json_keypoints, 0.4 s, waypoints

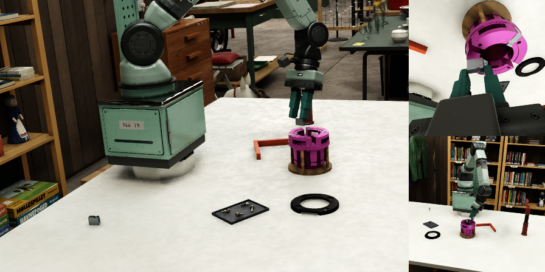R 387 115 147, -10 -37 -92, 94 -34 4, 25. Camera 847 -1475 603, -41 86 -29, 91 40 -8
{"arm": {"points": [398.4, 159.6, 258.3, 365.7, 123.1, 146.4, 408.2, 107.7, 148.1]}}

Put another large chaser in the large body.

{"arm": {"points": [423.3, 158.2, 258.3, 385.5, 133.4, 146.7, 397.8, 117.5, 147.9]}}
